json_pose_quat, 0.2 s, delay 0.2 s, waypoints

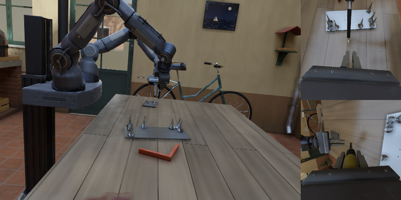R 527 -103 232, -1 67 -74, 17 -73 -67, 35. L 513 40 144, 0 -60 -80, -100 1 -1, 8. Base. Camera 482 -1251 415, 0 97 -23, 100 2 9
{"right": {"position": [0.527, -0.103, 0.232], "rotation": [0.360, -0.929, -0.080, -0.023], "gripper": 0.035}, "left": {"position": [0.513, 0.040, 0.144], "rotation": [0.223, 0.666, -0.675, 0.226], "gripper": 0.008}, "base": [0.000, 0.000, 0.000]}

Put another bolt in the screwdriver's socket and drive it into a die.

{"right": {"position": [0.584, -0.147, 0.259], "rotation": [0.208, -0.975, -0.083, -0.011], "gripper": 0.000}, "left": {"position": [0.512, 0.141, 0.148], "rotation": [0.141, 0.547, -0.799, 0.205], "gripper": 0.009}, "base": [0.000, 0.001, 0.000]}
